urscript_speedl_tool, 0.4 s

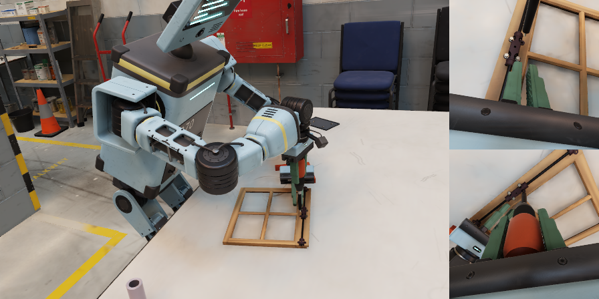R 154 597 1054, 0 100 1, -59 1 -81, 38. L 155 727 1114, -12 58 -81, -99 0 15, 8. Base. Camera 755, -5 42 91, 99 11 0

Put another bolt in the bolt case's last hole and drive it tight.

speedl(in_tool([0.000, 0.000, 0.010, 0.00, 0.00, 0.00]), a=5) # right
rq_move(255) # right
speedl(in_tool([0.000, 0.000, 0.000, 0.00, 0.00, 0.00]), a=5) # left
rq_move(234) # left
set_base([0.000, 0.000, 0.000])
